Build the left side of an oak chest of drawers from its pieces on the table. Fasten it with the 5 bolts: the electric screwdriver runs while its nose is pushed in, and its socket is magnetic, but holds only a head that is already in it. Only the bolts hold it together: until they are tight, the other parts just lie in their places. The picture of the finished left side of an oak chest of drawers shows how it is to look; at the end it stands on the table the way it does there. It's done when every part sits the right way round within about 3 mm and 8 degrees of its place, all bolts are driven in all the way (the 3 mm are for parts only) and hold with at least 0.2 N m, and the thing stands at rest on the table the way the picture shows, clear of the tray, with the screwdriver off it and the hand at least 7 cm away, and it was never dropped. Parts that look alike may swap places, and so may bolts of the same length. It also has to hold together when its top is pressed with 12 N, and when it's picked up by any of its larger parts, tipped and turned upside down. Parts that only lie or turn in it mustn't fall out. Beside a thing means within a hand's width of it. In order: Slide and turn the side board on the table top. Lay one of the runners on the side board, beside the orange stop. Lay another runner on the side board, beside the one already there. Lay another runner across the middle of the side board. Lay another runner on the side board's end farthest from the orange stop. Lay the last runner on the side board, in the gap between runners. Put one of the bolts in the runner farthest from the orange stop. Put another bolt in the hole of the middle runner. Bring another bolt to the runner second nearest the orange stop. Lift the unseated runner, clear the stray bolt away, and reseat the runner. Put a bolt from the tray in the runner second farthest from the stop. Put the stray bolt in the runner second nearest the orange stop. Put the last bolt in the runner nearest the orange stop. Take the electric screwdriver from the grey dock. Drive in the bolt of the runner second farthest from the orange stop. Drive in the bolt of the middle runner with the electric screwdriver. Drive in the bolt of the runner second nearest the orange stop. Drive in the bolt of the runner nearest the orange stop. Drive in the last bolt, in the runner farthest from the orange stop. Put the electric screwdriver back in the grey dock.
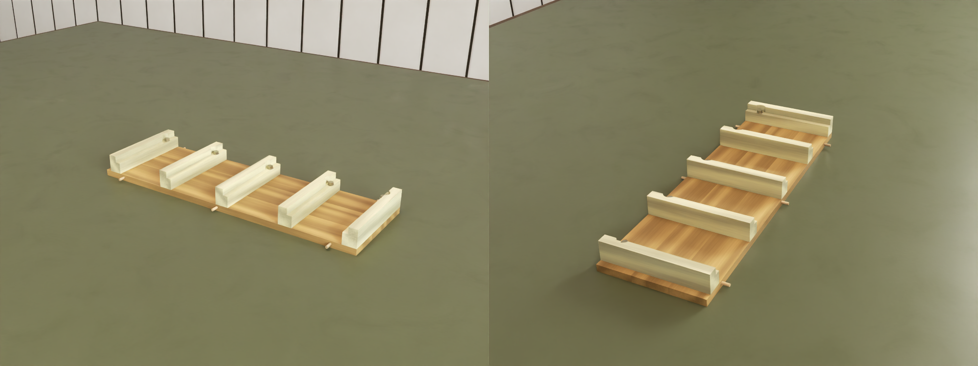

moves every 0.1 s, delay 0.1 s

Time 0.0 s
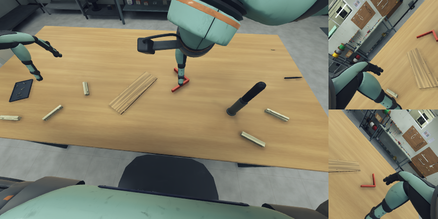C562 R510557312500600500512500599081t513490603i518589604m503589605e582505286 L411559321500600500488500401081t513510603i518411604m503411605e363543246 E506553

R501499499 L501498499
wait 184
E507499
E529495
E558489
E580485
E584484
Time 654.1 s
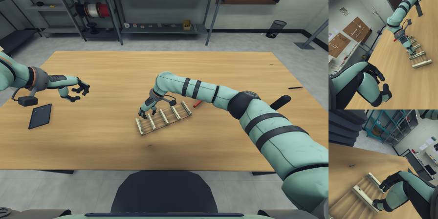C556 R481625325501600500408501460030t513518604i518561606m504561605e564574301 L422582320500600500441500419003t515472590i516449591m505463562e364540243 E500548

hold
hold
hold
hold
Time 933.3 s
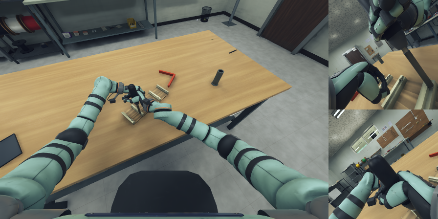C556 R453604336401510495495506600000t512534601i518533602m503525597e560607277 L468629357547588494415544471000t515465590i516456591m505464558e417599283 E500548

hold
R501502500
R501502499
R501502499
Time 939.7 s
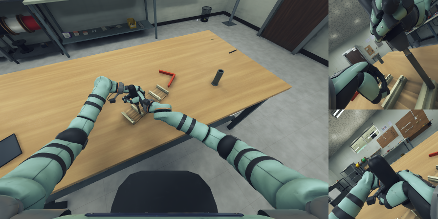C556 R453605336401510495496506600000t512535601i518533602m503525597e560607277 L468629357547588494415544471000t515465590i516456591m505464558e417599283 E500548

R496500491507500497500
R495501488509500495500
R494503487510500494500
R494504487510500495500
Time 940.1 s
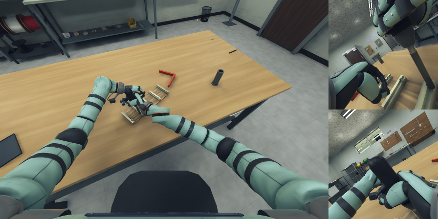C556 R451605332402518497496495600000t512535601i518533602m503525597e559608275 L468629357547588494415544471000t515465590i516456591m505464558e417599283 E500548

R494505488510500495500
R494505488510500494500
R494504489509500494500
R494502490508500496500
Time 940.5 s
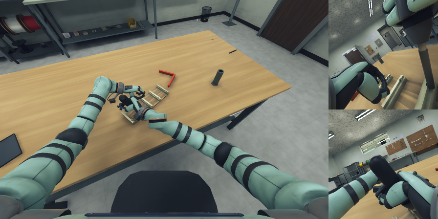C556 R448608327404527500494480598000t512535601i518533602m503525597e556611272 L468629357547588494415544471000t515465590i516456591m505464558e417599283 E500548

R496500493505500498500
R498496494502500499500
R499494496
R500494497
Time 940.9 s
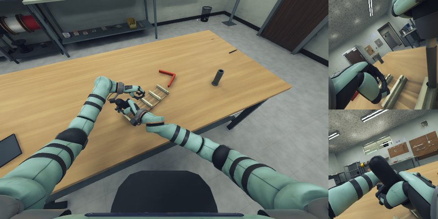C556 R446608325405531502493475596000t512535601i518533602m503525597e554612269 L468629357547588494415544471000t515465590i516456591m505464558e417599283 E500548

R501495498
hold
hold
hold
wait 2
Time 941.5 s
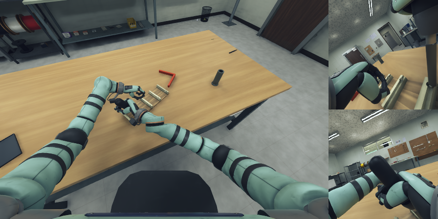C556 R446607324405530502493475596000t512535601i518533602m503525597e554612269 L468629357547588494415544471000t515465590i516456591m505464558e417599283 E500548

hold
hold
Ri489478481
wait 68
R501497499
R501495499
R501493499
R502489499 L501497499
R504485502499500500500 L502496501501500500500
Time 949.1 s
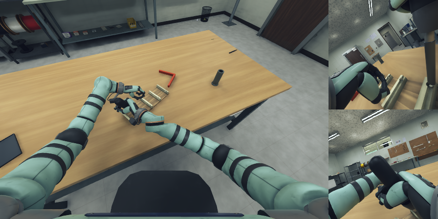C556 R446606324405530501493475596000t512535601i518533601m503525597e554612270 L468629357547588494415544471000t515465590i516456591m505464558e417599283 E500548

R507482509497501502500e506491514 L505493504503499499500
R512482516494502504500 L508490507504499499500
R519483524492502505500 L510486511505499498500
R524484530490502507500i489478481 L512482514506498497500
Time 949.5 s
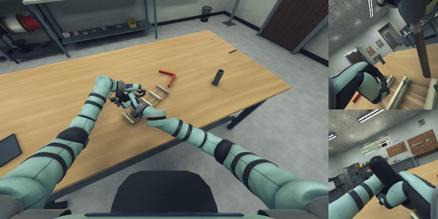C556 R449599329404527501496480598000t512535601i518533601m503525597e557609274 L470627359548587497416546472000t515465590i516456591m505464558e418599284 E500548

R526485532489502508500 L514481514507498497500
R526488532489502507500 L513483514508498497500
R523493527490502506500t511518491i489478481 L511487513507498497500
R518498521492502505500 L509493511505499498500
